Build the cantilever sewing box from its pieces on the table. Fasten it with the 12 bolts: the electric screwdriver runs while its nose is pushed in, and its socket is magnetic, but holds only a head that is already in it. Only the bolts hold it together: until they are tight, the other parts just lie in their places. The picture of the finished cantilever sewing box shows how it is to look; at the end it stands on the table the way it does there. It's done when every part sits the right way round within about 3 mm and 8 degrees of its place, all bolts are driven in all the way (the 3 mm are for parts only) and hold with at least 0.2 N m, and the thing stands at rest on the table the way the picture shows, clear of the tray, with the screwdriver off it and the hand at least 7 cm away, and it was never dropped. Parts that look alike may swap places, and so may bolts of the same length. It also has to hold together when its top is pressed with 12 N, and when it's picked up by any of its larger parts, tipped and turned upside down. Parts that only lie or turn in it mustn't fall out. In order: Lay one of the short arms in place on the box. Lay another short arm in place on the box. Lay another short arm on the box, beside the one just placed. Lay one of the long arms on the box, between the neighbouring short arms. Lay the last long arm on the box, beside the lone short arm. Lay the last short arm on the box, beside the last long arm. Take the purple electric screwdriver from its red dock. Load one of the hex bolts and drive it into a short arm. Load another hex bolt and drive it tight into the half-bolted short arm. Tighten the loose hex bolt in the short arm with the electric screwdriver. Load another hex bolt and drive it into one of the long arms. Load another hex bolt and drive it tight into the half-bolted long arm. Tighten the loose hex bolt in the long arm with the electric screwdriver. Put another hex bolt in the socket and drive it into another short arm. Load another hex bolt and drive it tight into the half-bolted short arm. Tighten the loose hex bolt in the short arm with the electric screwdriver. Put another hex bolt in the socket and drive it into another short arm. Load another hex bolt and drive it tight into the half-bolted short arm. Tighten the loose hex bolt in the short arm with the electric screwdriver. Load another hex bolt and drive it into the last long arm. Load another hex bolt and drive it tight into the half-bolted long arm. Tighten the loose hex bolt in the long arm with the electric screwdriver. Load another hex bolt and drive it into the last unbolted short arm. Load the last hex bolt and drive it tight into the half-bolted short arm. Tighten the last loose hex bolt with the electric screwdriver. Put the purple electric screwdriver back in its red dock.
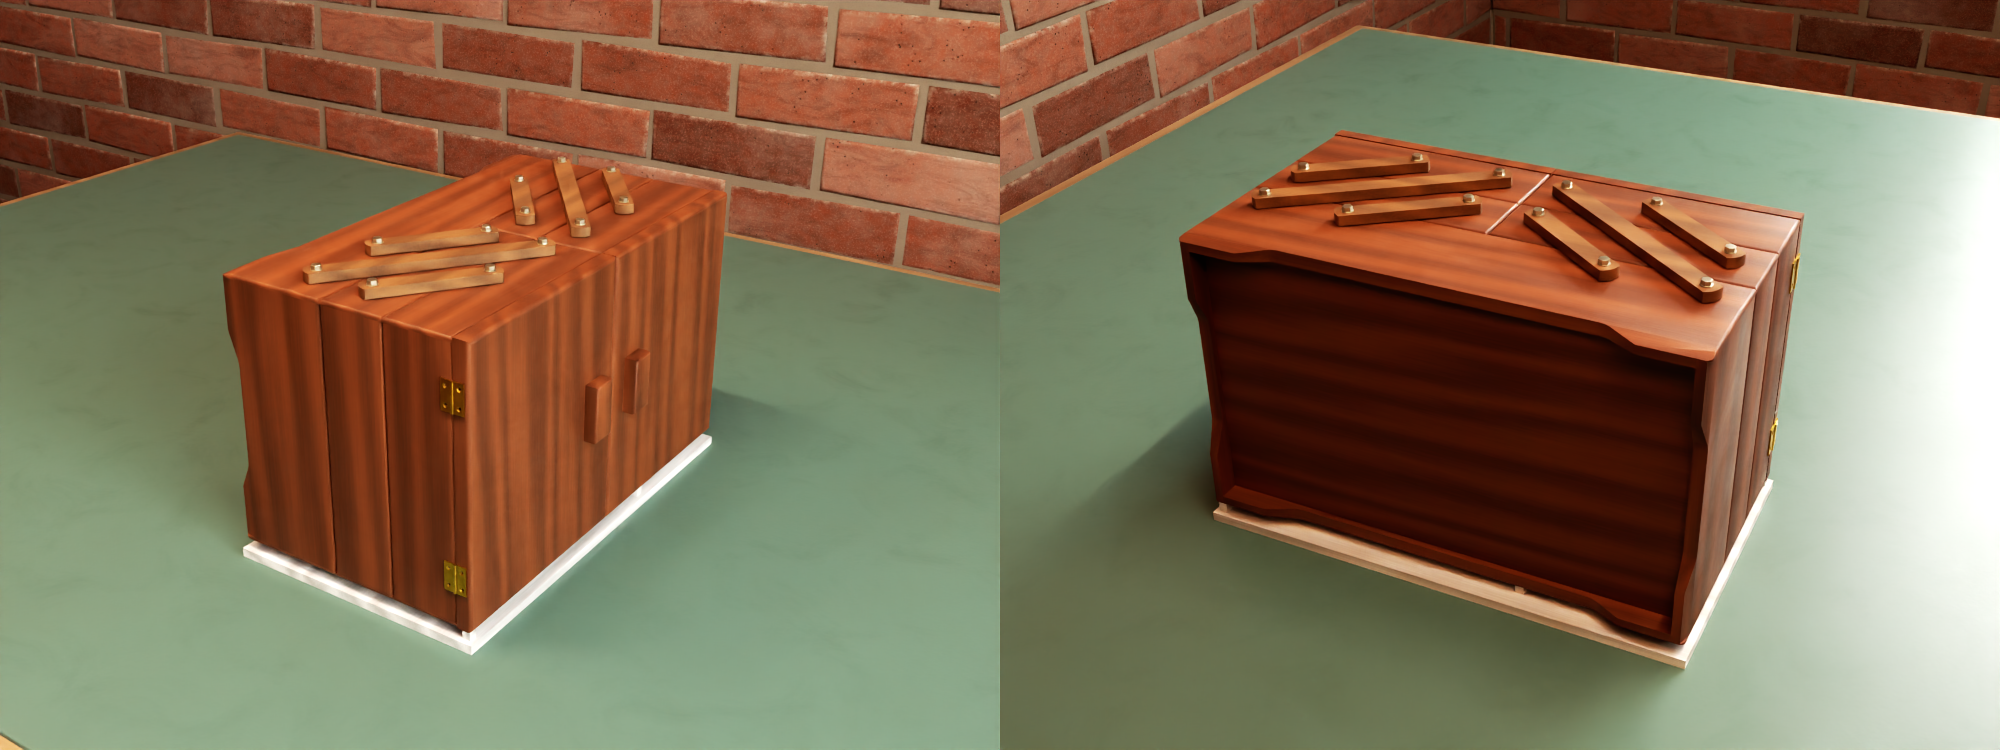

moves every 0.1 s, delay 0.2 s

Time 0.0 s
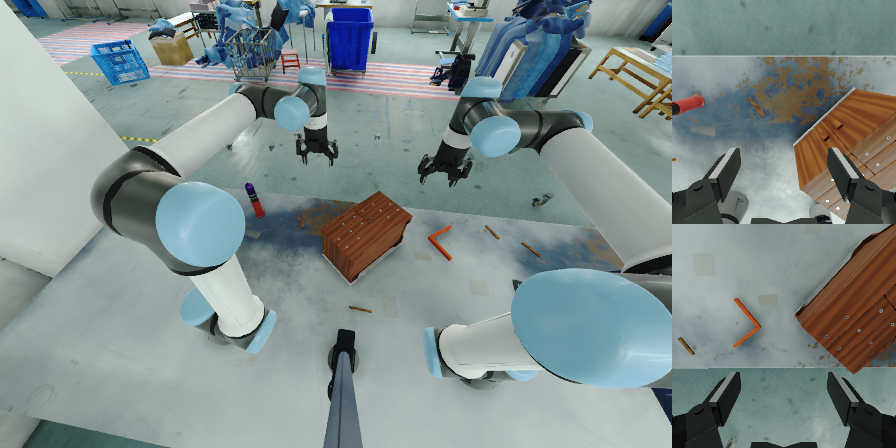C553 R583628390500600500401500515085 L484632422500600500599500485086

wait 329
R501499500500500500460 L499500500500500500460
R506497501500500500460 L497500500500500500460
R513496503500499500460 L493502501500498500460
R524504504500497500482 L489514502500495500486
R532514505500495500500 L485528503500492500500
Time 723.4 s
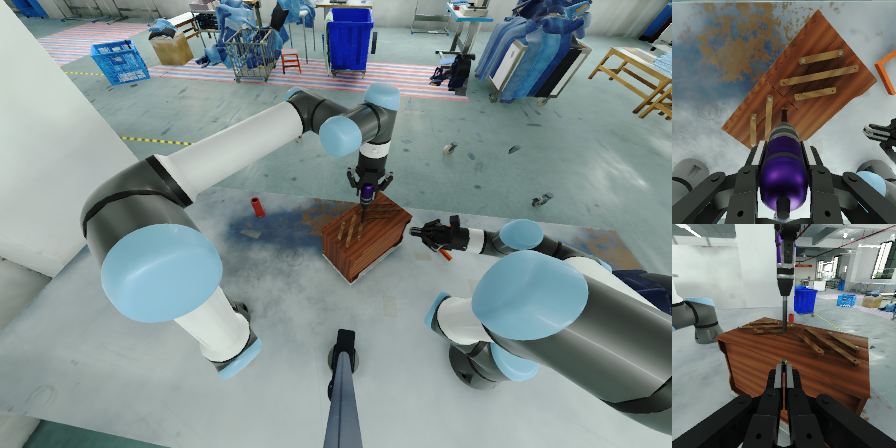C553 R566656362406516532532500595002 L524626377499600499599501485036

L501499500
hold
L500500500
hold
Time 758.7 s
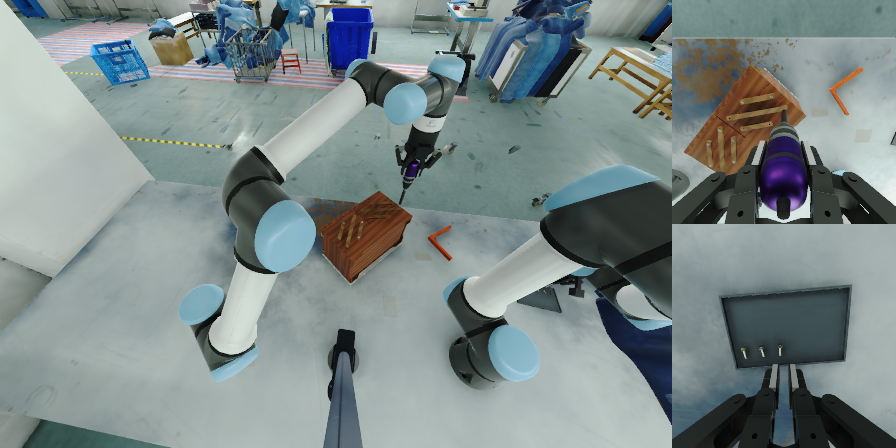C553 R697701335498600501405498532010 L560618394500600500599500485036

hold
hold
hold
hold
hold
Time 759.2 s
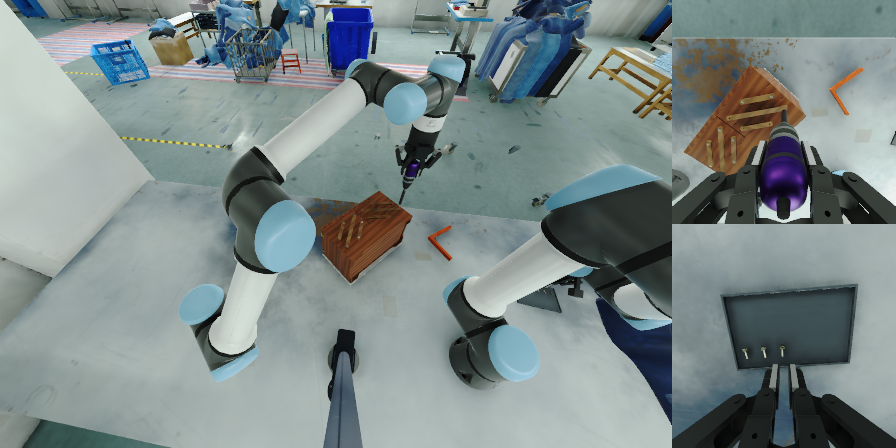C553 R697702335499600501405499532010 L560618394500600500599500485036

hold
hold
hold
hold
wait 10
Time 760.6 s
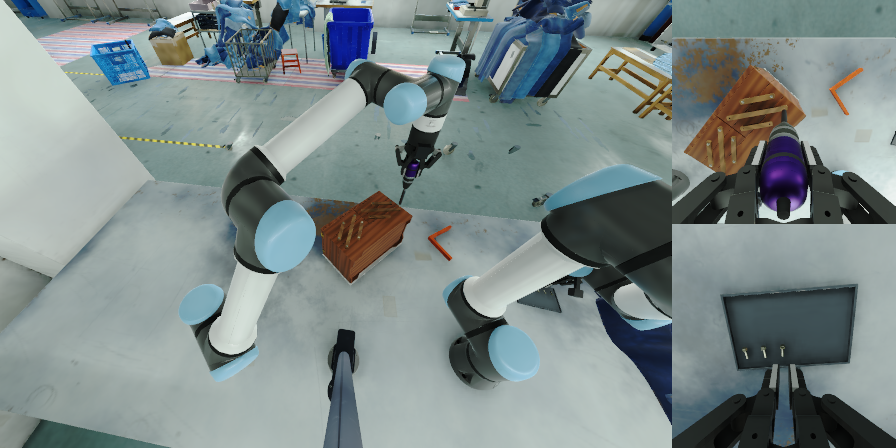C553 R697702335499600501405499532010 L560618394500600500599500485036

hold
hold
hold
hold
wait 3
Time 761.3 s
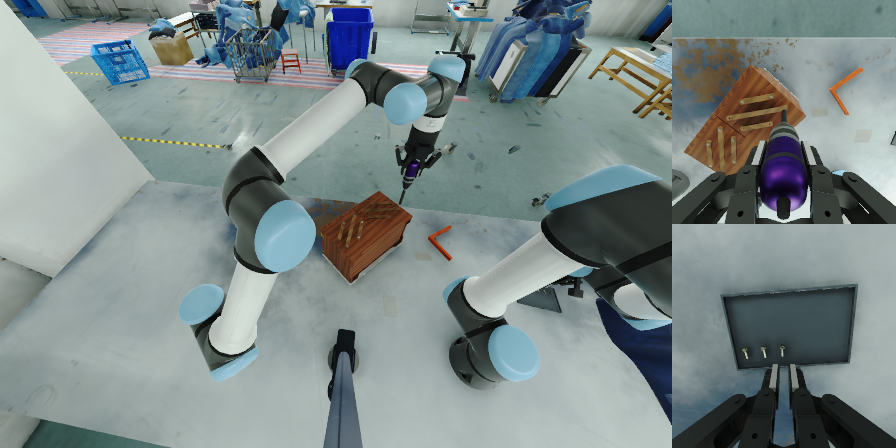C553 R697702335499600501405499532010 L560618394500600500599500485036

hold
hold
hold
hold
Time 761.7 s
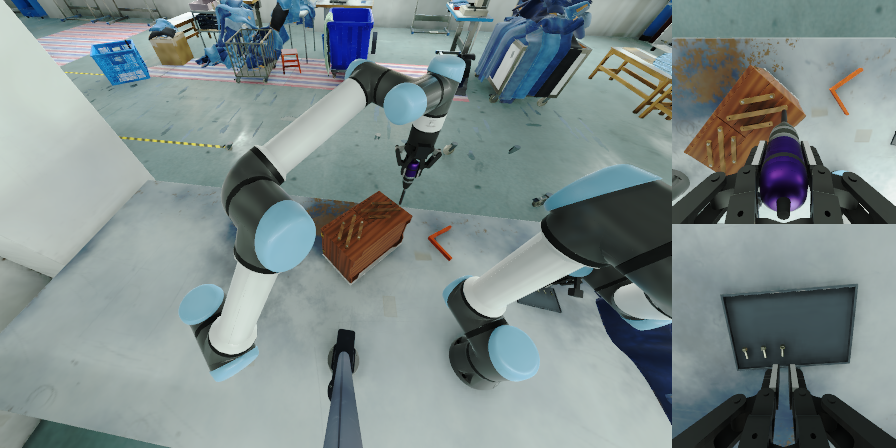C553 R697702335499600501405499532010 L560618394500600500599500485036

hold
hold
hold
hold
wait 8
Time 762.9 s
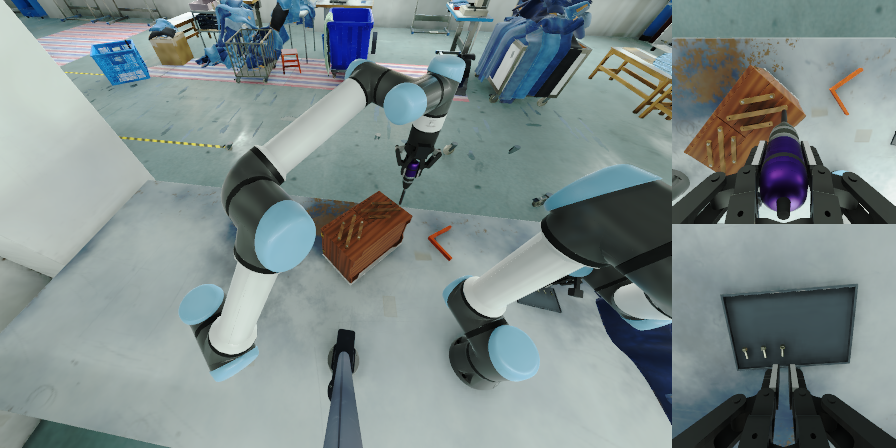C553 R697702335499600501405499532010 L560618394500600500599500485036

hold
hold
hold
hold
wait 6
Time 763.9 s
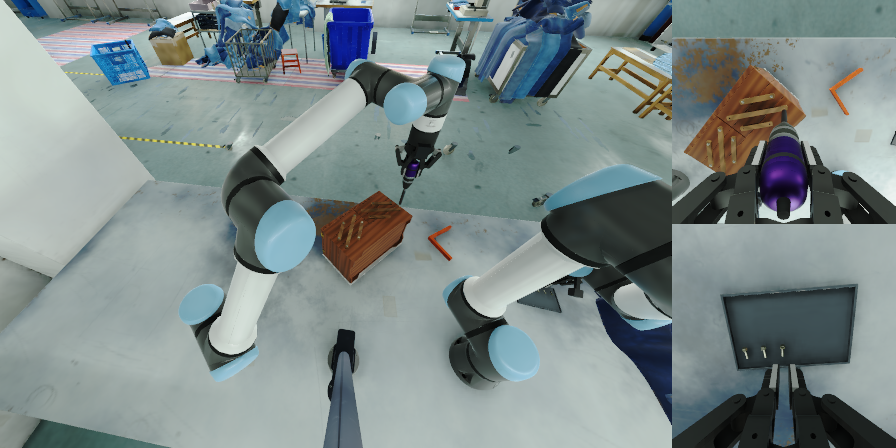C553 R697702335499600501405499532010 L560618394500600500599500485036

hold
hold
hold
hold
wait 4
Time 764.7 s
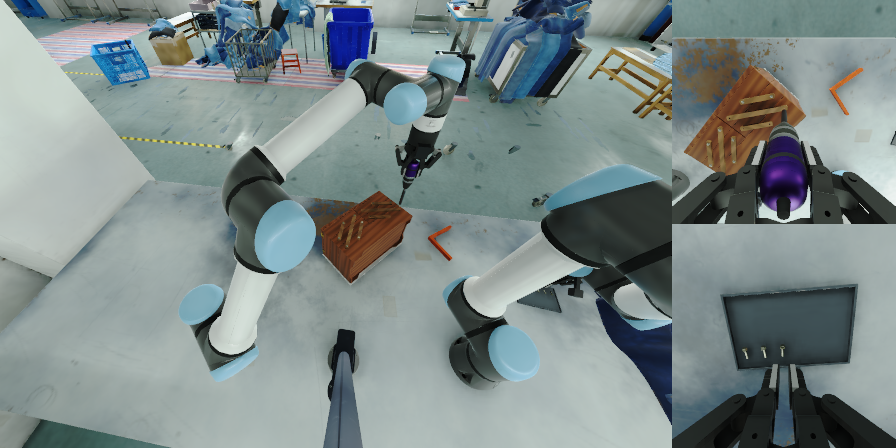C553 R697702335499600501405499532010 L560618394500600500599500485036

hold
hold
hold
hold
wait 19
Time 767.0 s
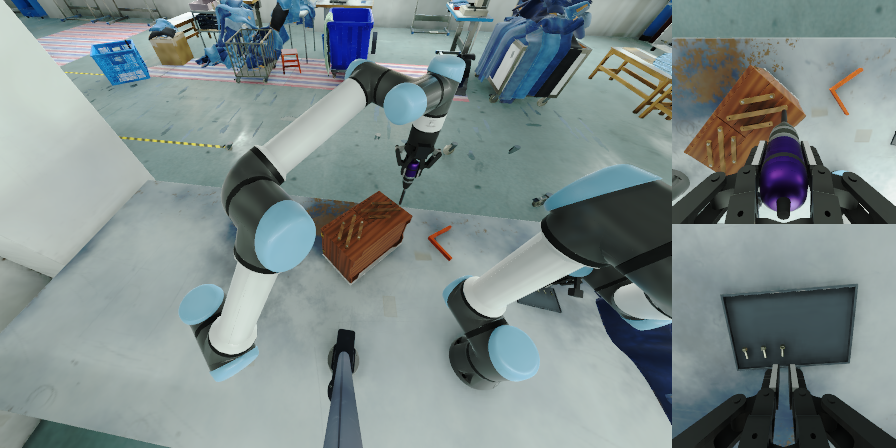C553 R697702335499600501405499532010 L560618394500600500599500485036

hold
hold
hold
hold
hold
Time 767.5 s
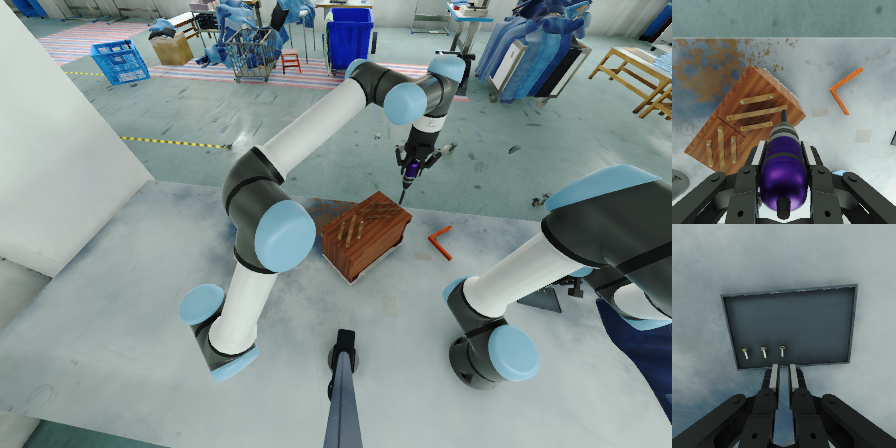C553 R697702335499600501405499532010 L560618394500600500599500485036

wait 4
R500502499 L500501499
R499506498 L500505499
R499511497 L500508499
R500513498500499500500 L501507499
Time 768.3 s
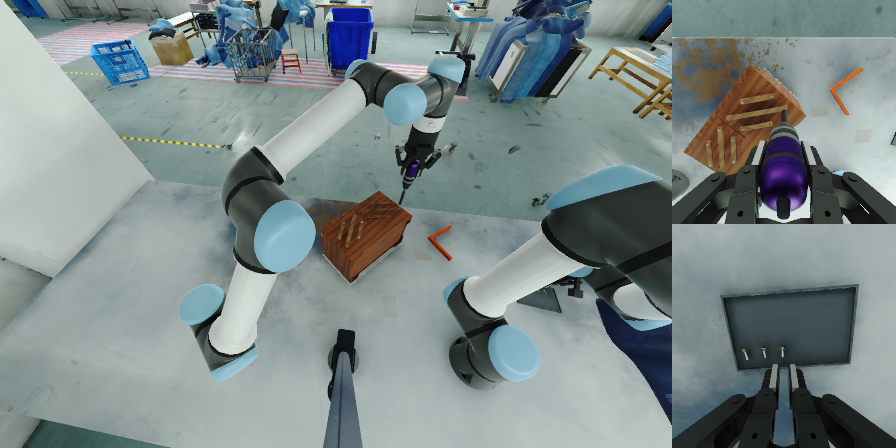C553 R697703334499600501405499532010 L560619393500600500599500485036

R500513498 L501503500
R500510499
R500506499 L500499500
hold
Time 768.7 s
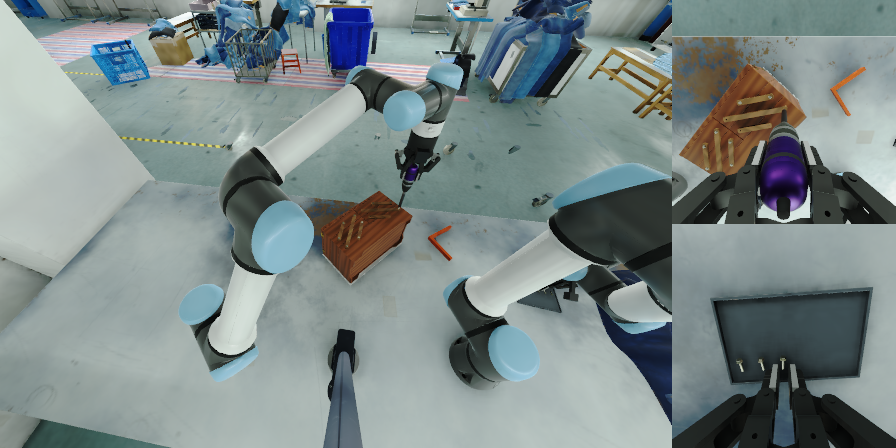C553 R697708333499600501405499531010 L561622393499600500599500485036

R500501500
R500501500
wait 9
R500501500500500500503
R500501500500500500503 L500499501
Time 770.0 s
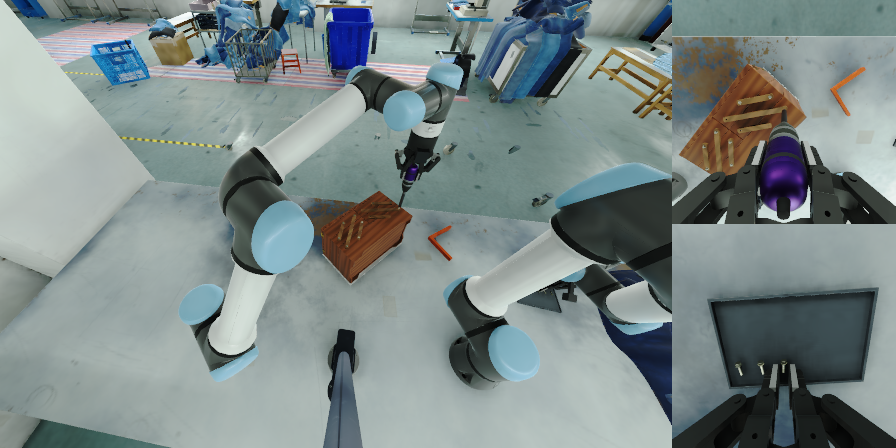C553 R697709333499600501405499531009 L561622393500600500599500485036

R500501500500500500488 L500499502
hold
hold
R500501500
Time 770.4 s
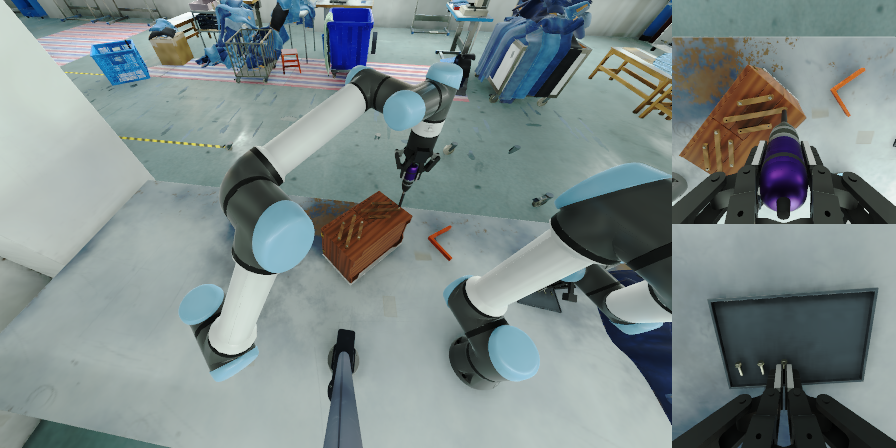C553 R697709333499600500405499531002 L561622394500600500599500485036

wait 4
R500500500
R500495500
R500489500
R501486500
R501487500
R500493500
